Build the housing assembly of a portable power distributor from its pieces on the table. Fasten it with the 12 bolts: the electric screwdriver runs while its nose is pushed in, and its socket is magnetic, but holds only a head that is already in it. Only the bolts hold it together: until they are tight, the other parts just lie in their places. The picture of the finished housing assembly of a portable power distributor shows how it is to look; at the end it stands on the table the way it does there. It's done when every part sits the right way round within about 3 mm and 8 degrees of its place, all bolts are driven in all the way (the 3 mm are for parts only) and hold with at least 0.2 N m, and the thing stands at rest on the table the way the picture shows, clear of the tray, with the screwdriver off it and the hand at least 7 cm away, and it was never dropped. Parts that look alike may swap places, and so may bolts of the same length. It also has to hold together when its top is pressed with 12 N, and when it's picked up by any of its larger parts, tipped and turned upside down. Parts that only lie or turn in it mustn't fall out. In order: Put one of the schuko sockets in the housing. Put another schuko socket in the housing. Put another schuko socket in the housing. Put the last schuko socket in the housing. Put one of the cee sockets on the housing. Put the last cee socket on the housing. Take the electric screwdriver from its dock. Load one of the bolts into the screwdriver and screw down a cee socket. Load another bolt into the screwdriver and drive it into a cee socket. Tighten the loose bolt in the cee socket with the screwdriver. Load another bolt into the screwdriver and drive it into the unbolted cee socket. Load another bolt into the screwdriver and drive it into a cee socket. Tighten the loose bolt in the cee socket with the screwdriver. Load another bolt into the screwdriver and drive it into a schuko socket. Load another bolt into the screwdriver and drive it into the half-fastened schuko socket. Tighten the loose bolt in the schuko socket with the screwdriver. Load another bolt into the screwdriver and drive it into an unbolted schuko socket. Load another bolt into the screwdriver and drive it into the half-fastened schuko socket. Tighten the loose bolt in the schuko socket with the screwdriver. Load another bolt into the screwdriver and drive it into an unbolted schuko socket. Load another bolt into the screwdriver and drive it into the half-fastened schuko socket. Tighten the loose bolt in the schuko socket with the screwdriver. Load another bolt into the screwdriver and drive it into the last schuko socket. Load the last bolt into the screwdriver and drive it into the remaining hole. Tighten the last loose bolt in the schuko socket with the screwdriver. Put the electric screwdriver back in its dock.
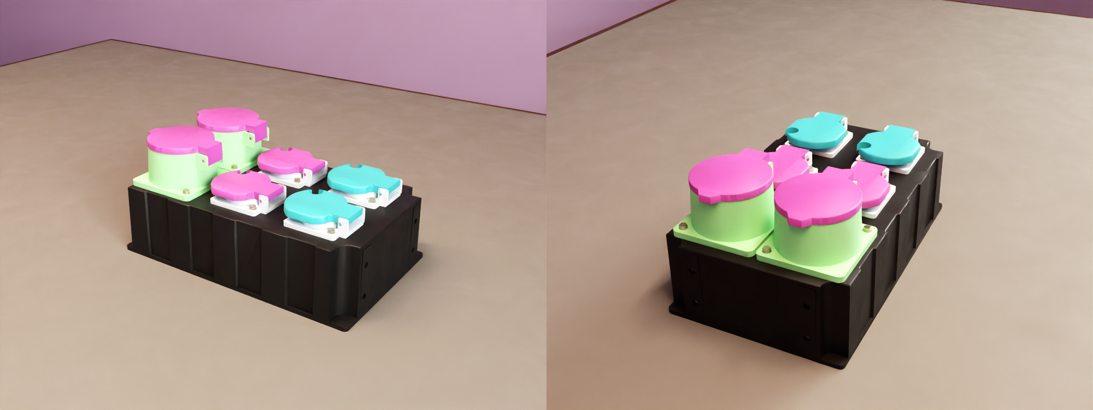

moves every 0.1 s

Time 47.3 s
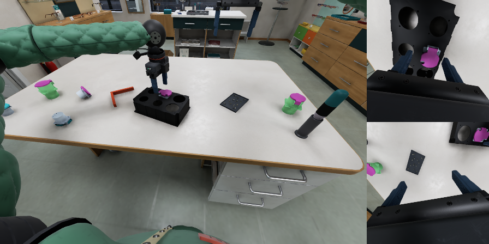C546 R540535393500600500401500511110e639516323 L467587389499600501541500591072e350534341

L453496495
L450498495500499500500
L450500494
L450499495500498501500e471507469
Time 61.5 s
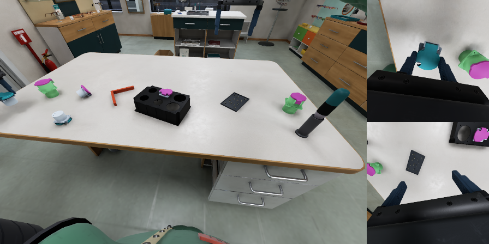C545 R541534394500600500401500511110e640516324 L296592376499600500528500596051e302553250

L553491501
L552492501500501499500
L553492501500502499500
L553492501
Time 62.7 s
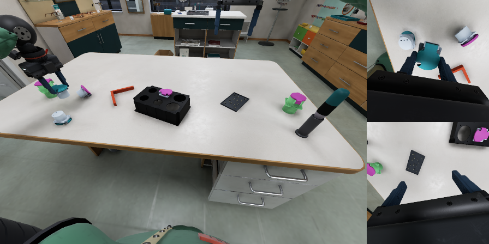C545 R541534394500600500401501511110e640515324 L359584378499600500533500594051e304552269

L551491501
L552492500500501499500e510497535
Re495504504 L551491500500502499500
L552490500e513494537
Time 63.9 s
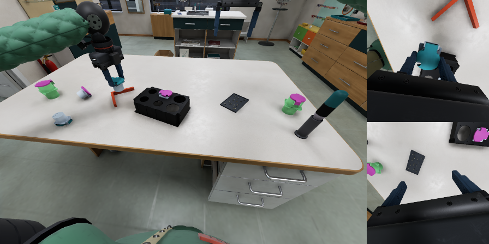C545 R541535394500600500401500511110e639516324 L427575381499600501539500592051e324546313

L550495501500502499500
L545494501
L537504500500501500500
L524511500500501500500
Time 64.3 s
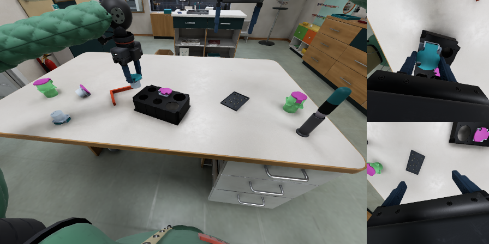C546 R540533394500600500401500511110e639515323 L445573381499600500541500591051e334541327

L513517500
L505518499
L502514498
L501507499
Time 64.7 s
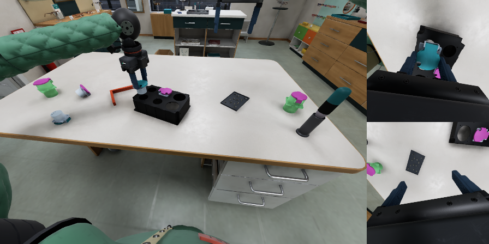C546 R540533394501600500401501511110e639515324 L449580381500600500541500591051e336544329

L501502499
hold
hold
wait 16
L501499499501500500500
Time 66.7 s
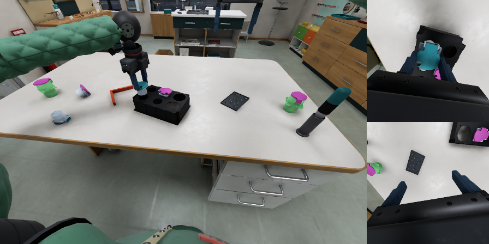C545 R540533394500600500401500511110e639515324 L449581382500600500541500591051e336545329

L500502498506500497500
L500506497511500495500
L500509497511500495500
L501508499508500497500
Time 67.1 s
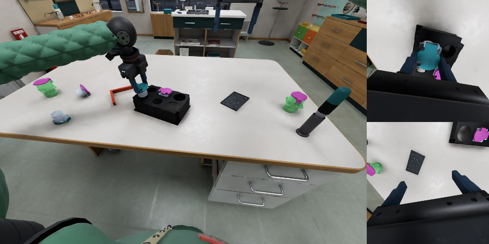C546 R540533394500600500401500511110e639515323 L449584381504599511541489590051e332547324

L501505500
hold
hold
hold
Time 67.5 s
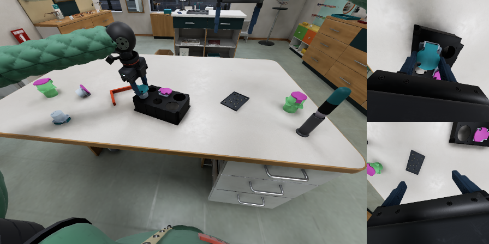C545 R540533394500600500401500511110e639515324 L449586381506599515541484590051e331548323

hold
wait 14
L501499498
L501502498
L500502498
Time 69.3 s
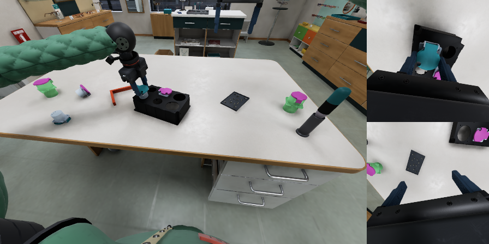C545 R540533394500600500401500511110e639515324 L449587381506599515541484590051e331548323

L499501496
L499499495
L500500497498500501500
L501500499495500502500
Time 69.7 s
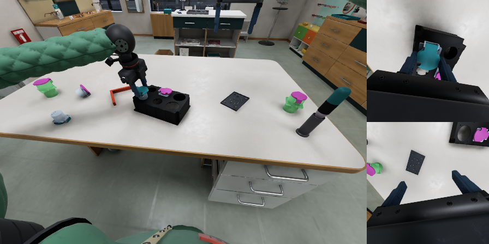C545 R540533394500600500401501511110e639515324 L448588380506599515541484590051e331549323

L502501500493500503500
L502501500493500504500
L502502501493500504500
L502502501493500503500
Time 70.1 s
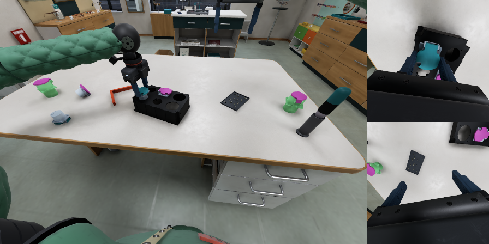C546 R540533394500600500401501511110e639515324 L449589381501600504541496591051e334548327

L501502500495500502500
L501502500
L501503500
L501503499
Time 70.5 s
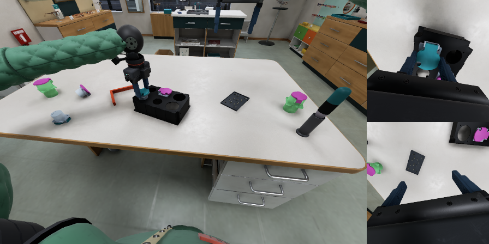C545 R540533394500600500401501511110e639515324 L449591381499600500541501591051e336549329

L501503499
L501503499
L501504499
L501504499
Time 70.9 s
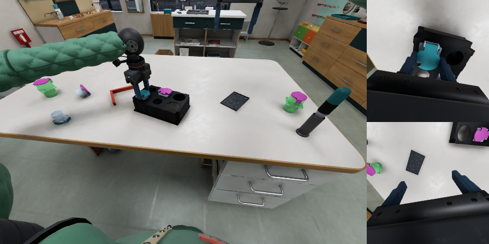C545 R540533394500600500401501511110e639515324 L449593381499600500541501591051e336550329

L501504499e502501503
Re497503504 L501503499
L501502499e503501503
L500504499
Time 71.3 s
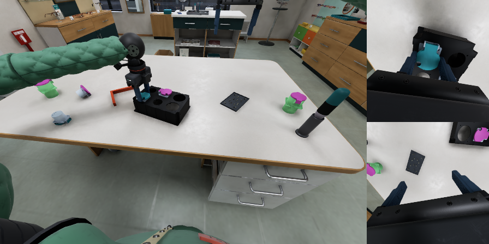C545 R540534394501600500401501511110e639515324 L449596381499600500541500591051e336551329

R501498499 L501499499e503504503
R501502498
hold
hold
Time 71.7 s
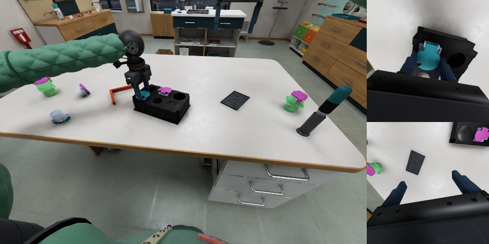C546 R540533394500600500401500511110e639515324 L449594381499600500541500591051e336550329

hold
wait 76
L501499499500500500514
L501499499500500500511
hold
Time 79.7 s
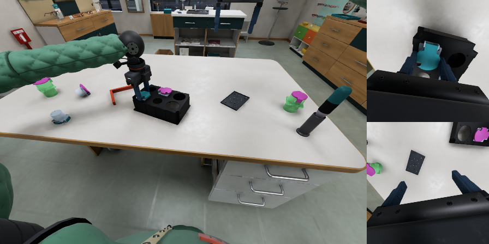C545 R540533394500600500401500511110e639515324 L449594381499600500541500591055e336550329

hold
L500497499
L499488499500501500500
L498477498500502500503
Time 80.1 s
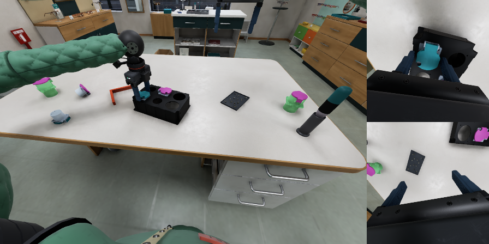C546 R540533394500600500401500511110e639515324 L449594381499600500542501591062e335550328

L490473496500507500500
L480476493500512500500
L467485491500516500500
L458493490500520500500
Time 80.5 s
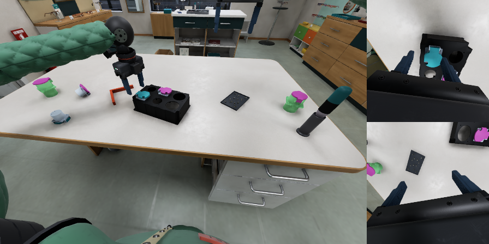C546 R540533393500600500401500511110e638515324 L443584379499600500553500585065e330548322

L453499489500523500500e473504463
L452500488500523500500
L452500488499522500500
L452501487499523501500
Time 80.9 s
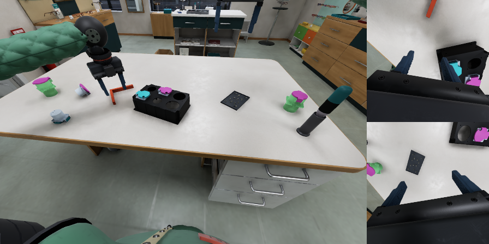C545 R541532394500600500401500511110e639515324 L419584375500600500580500560065e318549303

L453502487500523501500
L451502488500523500500
L452501489500522500500
L451501489500523501500
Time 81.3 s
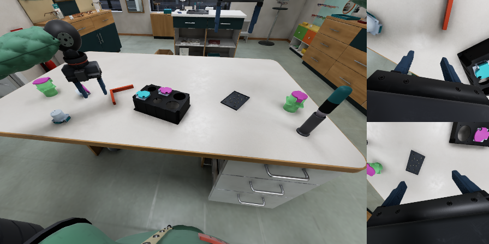C545 R541532394500600500401500511110e639515324 L402585371500600500594500534065e309551284

L451501488500523501500
L452501488500523500500
L452500488500523500500
L453500489500523500500
